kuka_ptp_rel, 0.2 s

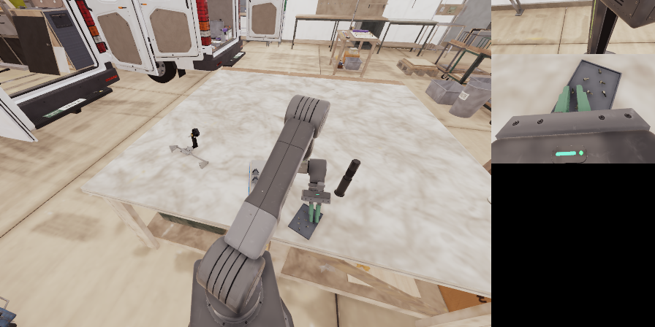R joints 39 67 78 -17 81 -13, 292 -356 18, -72 21 -67, 28 96 0, 13. Torso joints 449. Base. Camera -86 -13 736, 73 -10 -68, -13 -99 0

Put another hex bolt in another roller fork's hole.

PTP_REL {A1 0.02, A2 -0.04, A3 0.13, A4 -0.02, A5 -0.09, A6 0.02}
GRIP(16.3)
